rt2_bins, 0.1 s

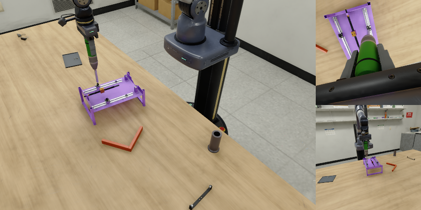R 570 -69 285, -2 0 -100, -8 -100 0, 37. Base. Camera 931 858 842, -45 -59 -67, -79 61 1

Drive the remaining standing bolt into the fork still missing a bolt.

0 130 126 127 128 128 128 255 128 128 128
